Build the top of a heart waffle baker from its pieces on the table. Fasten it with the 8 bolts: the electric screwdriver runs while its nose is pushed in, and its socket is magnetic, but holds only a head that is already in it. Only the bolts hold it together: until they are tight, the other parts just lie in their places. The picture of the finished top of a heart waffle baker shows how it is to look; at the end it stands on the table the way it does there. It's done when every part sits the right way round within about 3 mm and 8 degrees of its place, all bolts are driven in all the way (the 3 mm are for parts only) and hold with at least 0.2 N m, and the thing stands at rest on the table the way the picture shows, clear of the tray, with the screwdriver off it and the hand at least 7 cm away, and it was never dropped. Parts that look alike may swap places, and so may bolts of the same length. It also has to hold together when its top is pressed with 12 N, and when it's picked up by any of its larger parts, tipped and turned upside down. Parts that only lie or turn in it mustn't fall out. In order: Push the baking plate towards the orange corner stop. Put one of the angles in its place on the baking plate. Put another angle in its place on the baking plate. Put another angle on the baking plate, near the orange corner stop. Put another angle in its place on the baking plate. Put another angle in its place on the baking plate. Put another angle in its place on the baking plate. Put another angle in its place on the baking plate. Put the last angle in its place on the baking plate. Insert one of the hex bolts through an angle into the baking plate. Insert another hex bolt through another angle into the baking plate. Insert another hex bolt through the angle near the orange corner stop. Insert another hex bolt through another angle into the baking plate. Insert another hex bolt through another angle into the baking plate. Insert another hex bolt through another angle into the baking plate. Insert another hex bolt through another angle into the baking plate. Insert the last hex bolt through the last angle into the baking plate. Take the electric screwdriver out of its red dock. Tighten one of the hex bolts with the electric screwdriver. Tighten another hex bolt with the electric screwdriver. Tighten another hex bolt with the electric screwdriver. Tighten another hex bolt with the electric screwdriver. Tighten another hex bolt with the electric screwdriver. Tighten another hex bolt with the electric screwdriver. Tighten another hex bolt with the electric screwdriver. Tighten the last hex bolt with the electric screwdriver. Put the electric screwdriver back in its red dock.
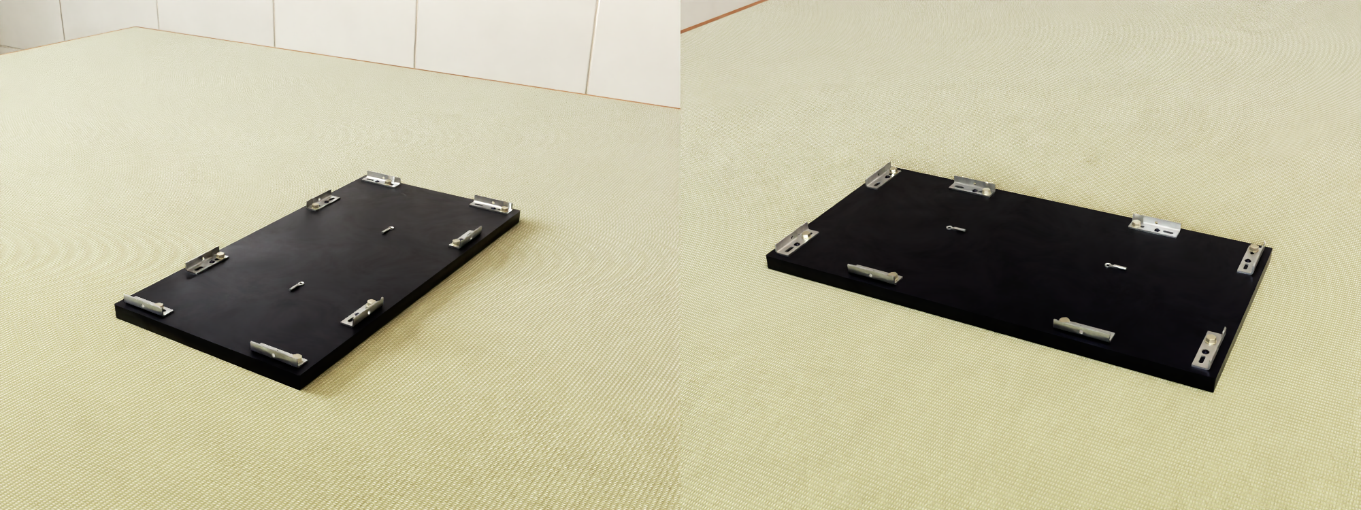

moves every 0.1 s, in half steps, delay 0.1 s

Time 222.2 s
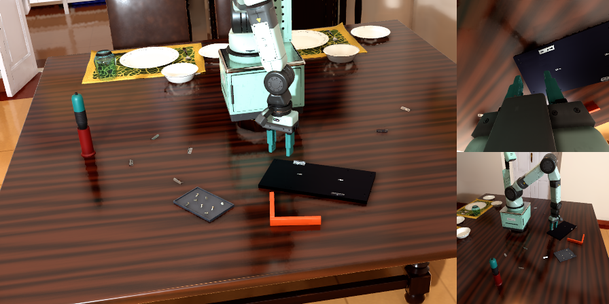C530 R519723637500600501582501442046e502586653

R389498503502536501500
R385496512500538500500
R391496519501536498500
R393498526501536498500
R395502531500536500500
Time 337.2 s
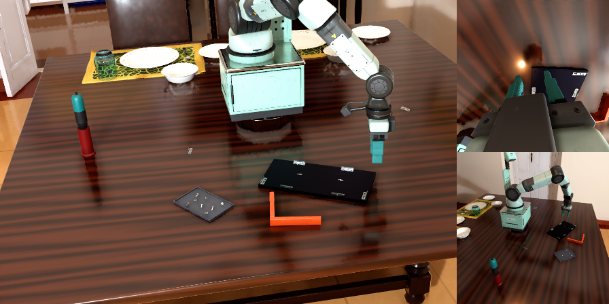C530 R594723626502600500489500401046e538607645

R548502599501478498500
R551500598501478498500
R548500595500478500500
R547498597500478500500
R548498601501478498500e547494532
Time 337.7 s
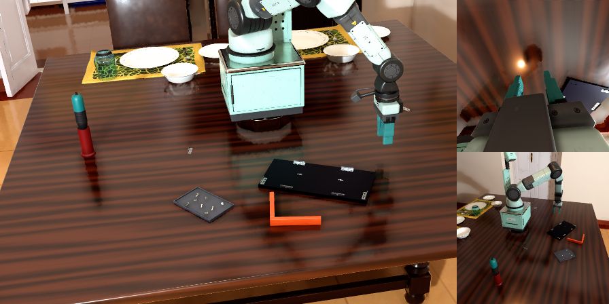C530 R607723653503600500510500400046e552602654

R546500599501478498500
R545502598501478498500
R546502599501478498500
R545500596501478498500
R548500595501478498500
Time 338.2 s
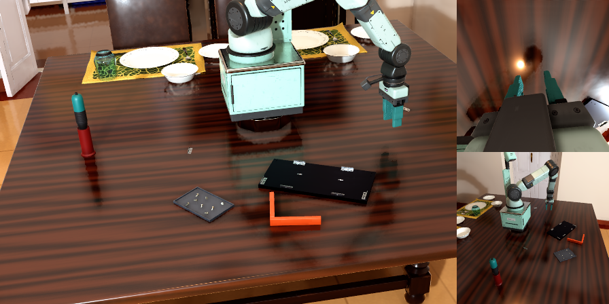C530 R619723679504600501530500405046e566602665

R550498596501478498500
R550498596502478501500
R548498599502476501500e546520540
R546502600501478498500
R545514598501478498500
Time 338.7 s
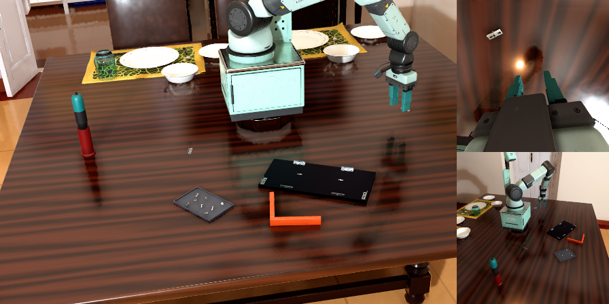C530 R631723705504600503549500413046e579606677

R544524589501480498500
R538534578501482498500
R531540562501486498500
R520540541501490498500
R512534524
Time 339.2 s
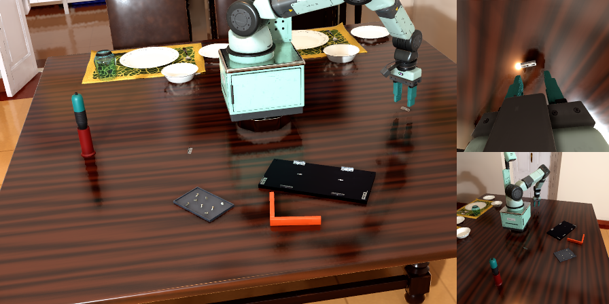C530 R640732724505600504561500421046e589616688

R505520509
R501510503500500500500
hold
hold
R500500500
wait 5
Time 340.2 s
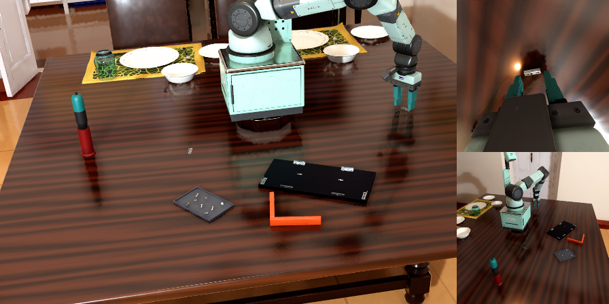C530 R641735725505600504562500421046e591619689

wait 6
R500502500
R500508500
R500512500e501512496
R500512500
R500512500
hold
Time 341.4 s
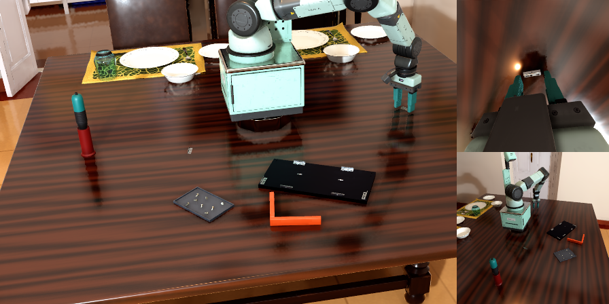C530 R641737725505600504562500421046e591621689

R502506501
R502502501
R500500500500500500482
hold
R500500500
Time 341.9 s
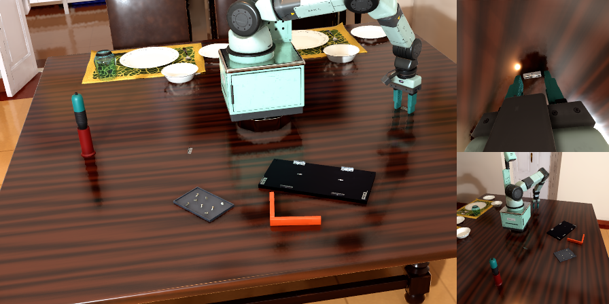C530 R641738725505600504562500421038e591621689

hold
hold
hold
R500500500500500500492
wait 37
R500498500
R500490500
R497472497
R494448489
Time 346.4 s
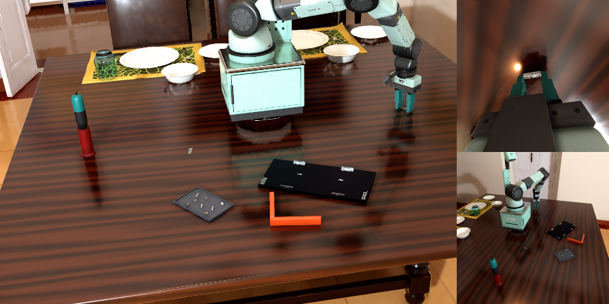C530 R641737725505600504562500421035e591619689

R484436476
R469442459
R455458441500498500500
R440478424500496500500
R435494420501496503500e447476440
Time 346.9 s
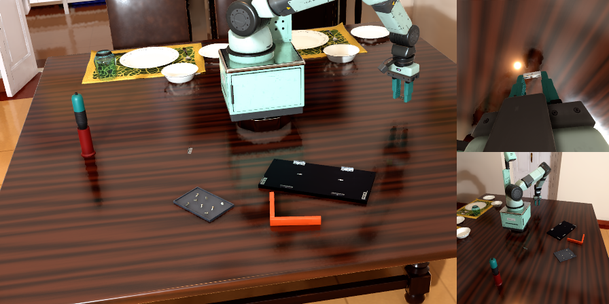C530 R633723714506600504562500422035e580606680

R433500415501496503500
R435500411500496500500
R439500411
R442500410500496500500
R442500410
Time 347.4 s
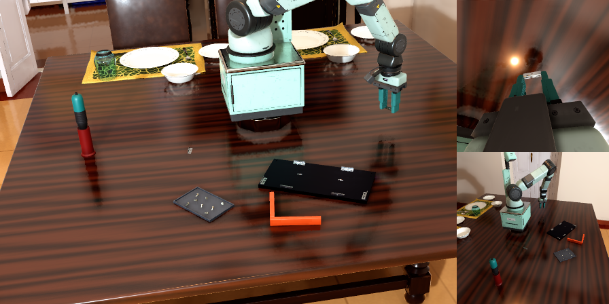C530 R616723691505600504565500424035e565601665

R442500408499496502500e433498447
R444500408
R446500409500496500500
R448498405500496500500
R449498406497496501500
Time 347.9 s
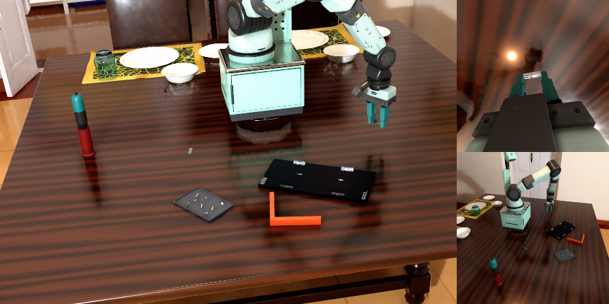C530 R602723667505600505568500426035e547601652

R452498405496498505500
R456498405488498513500
R457498403474496526500e509500504
R458500406459496542500
R458504406445496556500
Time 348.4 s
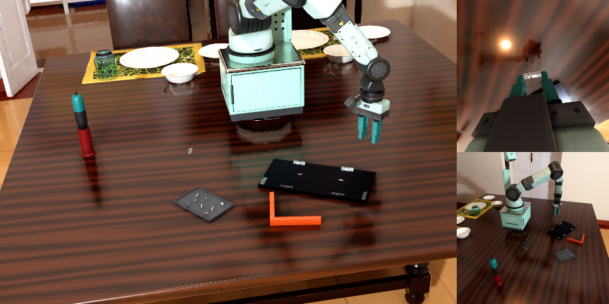C530 R589722641491599492570500429035e544602650

R461508404436496563500
R465512406433496566500
R472516413431496565500
R479518429434496562500
R488520450442496552500
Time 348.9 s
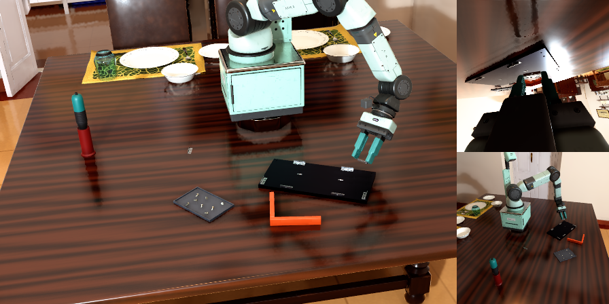C530 R580726617445561444572501430035e574623663

R493524469456496538500
R499522487473496524500
R501520496487498512500
R502516501
R502510501e497512497
